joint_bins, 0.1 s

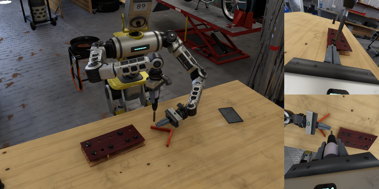R joints 94 25 -80 94 -86 101 40, 444 -72 1036, 0 0 -100, 50 -87 0, 34. L joints 44 27 -68 77 -44 44 -94, 452 -50 865, 0 -98 -19, -100 0 0, 2. Torso joints 410. Base. Camera 1428 -606 1794, -76 36 -55, 42 91 0

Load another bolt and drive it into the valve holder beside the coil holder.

128 127 128 127 128 128 128 0 128 128 128 128 128 128 128 1 128 128 128 128
